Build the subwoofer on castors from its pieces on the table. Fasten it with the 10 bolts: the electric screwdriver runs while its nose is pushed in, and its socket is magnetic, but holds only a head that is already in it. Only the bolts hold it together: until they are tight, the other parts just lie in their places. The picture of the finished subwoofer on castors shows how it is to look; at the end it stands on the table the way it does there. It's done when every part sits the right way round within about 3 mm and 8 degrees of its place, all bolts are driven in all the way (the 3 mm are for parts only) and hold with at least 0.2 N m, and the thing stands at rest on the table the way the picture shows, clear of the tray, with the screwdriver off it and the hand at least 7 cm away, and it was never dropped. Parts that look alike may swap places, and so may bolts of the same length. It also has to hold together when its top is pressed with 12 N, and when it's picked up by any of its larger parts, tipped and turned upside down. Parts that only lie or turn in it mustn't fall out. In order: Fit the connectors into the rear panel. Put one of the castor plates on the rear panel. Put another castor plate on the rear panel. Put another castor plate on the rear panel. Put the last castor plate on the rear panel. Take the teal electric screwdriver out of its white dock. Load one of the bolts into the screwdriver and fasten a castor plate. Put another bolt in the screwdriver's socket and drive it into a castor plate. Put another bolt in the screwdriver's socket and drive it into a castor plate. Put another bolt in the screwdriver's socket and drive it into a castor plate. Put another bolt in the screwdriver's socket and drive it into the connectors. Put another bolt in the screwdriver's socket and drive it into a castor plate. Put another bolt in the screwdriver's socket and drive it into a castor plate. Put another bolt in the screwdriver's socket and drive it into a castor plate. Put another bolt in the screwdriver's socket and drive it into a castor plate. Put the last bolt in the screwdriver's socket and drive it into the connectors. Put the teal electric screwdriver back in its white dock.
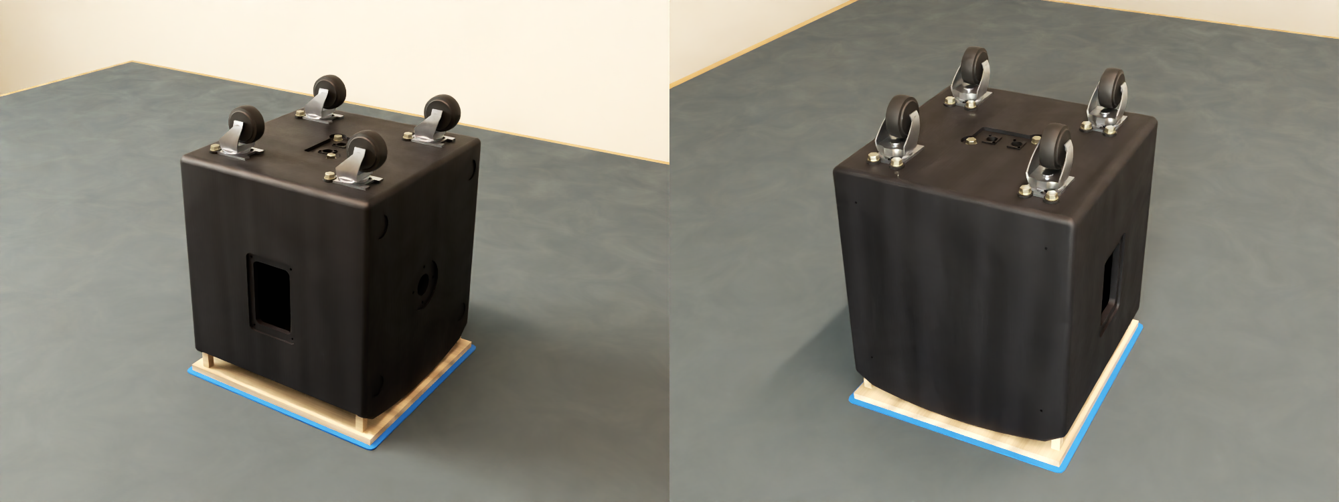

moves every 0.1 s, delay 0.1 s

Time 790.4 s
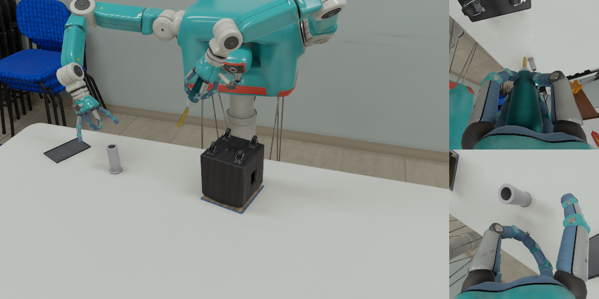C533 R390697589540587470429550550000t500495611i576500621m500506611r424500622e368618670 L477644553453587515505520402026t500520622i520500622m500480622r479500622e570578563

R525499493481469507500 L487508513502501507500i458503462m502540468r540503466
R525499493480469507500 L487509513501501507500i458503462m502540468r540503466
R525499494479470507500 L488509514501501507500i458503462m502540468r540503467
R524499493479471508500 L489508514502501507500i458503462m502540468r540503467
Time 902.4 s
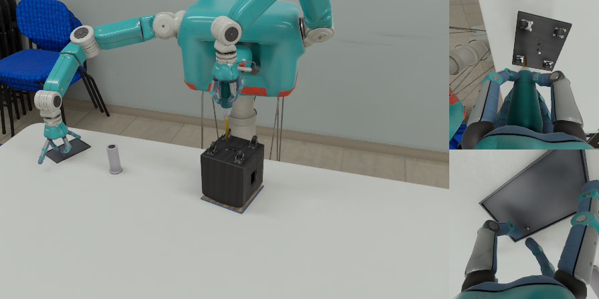C533 R346723595500600500588500453011t500488611i596500609m500512611r404500609e368639657 L501650555500600500545500411026t500520622i520500622m500480622r479500622e556559585

Li458503463m502540467r541503465
Li458503463m502540467r541503465
Li458503463m502540467r541503465
Li459503464m502540468r541503466
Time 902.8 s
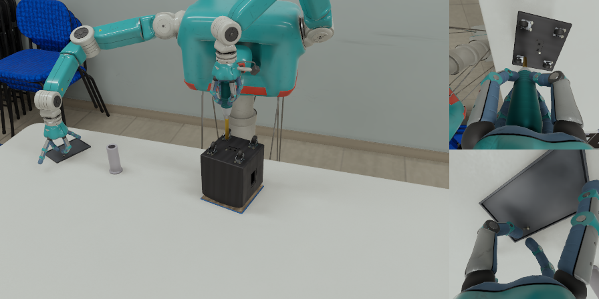C533 R346723595500600500588500453011t500488611i596500609m500512611r404500609e368639657 L501650555500600500545500411026t500520622i520500622m500480622r479500622e556559585

Li459503464m502540468r541503466
L499498500i458503463m502540467r541503465
L499499499i458503463m502540468r541503465
L499499499i458503463m502540467r541503465
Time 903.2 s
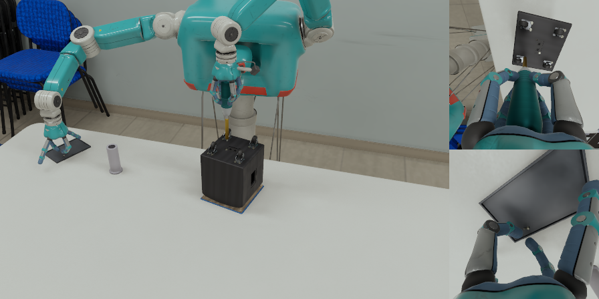C533 R346723595500600500588500453011t500488611i596500609m500512611r404500609e368639657 L501650555500600500545500411026t500520622i520500622m500480622r479500622e556559584

L499498501i459503464m502540468r541503465
L500498503i459503464m502540468r541503465
L501498504i459503464m502540468r541503465
L502498503i458503463m502540467r541503465
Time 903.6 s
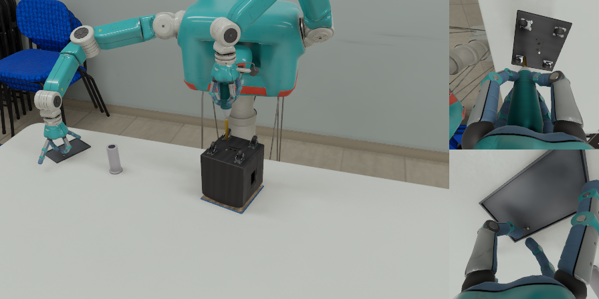C533 R346723595500600500588500453011t500488611i596500609m500512611r404500609e368639657 L501651555500600501545500411026t500520622i520500622m500480622r479500622e555559585

L502498502i458503463m502540467r541503465
L502499500i458503463m502540467r541503465
L502499499i459503463m502540467r541503465
L501499499i459503464m502540467r541503465
